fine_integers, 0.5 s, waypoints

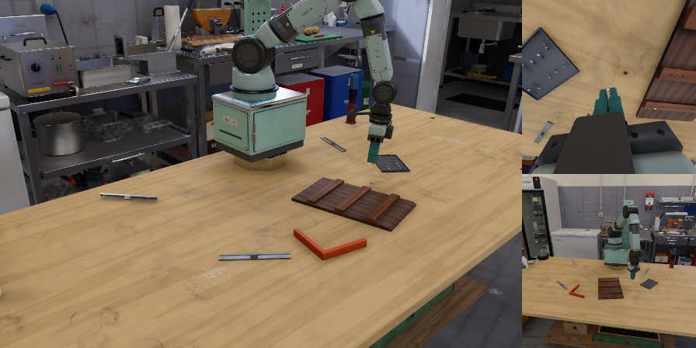R 352 171 71, -7 -4 -100, 51 -86 0, 6. Camera 1220 -1065 647, -69 60 -40, 66 75 0
35160,17091,7062,30075,8294,-1248,620

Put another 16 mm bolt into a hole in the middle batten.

38521,8353,6939,31061,4845,6480,20
